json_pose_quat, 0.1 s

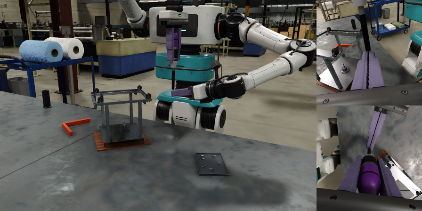R 341 89 342, 0 0 -100, 99 -11 0, 33. L 345 101 203, -23 -94 -24, -97 24 0, 1. Base. Camera 1268 562 459, -83 -48 -29, -50 86 0
{"right": {"position": [0.341, 0.089, 0.342], "rotation": [0.001, -0.747, -0.665, -0.002], "gripper": 0.033}, "left": {"position": [0.345, 0.101, 0.203], "rotation": [0.487, 0.486, -0.619, 0.380], "gripper": 0.001}, "base": [0.000, 0.000, 0.000]}

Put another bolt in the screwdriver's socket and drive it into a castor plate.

{"right": {"position": [0.341, 0.089, 0.343], "gripper": 0.023}, "left": {"position": [0.344, 0.101, 0.203], "rotation": [0.486, 0.486, -0.619, 0.380], "gripper": 0.000}}
